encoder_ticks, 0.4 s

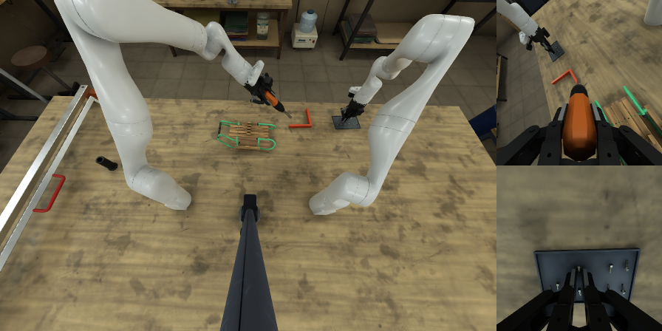R joints -19 50 8 83 -8 47 32, 565 -548 29, -1 0 -100, 5 -100 0, 8. L joints 21 28 -5 97 -53 47 132, 478 -71 251, 1 -68 -73, -84 39 -38, 33. Camera -101 2 803, 41 1 -91, 3 -100 0
1830,2621,2134,2998,1959,2582,2413,8,2287,2369,1990,3152,1447,2578,3554,33

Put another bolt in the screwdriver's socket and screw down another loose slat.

1828,2619,2131,3003,1957,2574,2415,0,2285,2368,1989,3152,1444,2579,3557,23
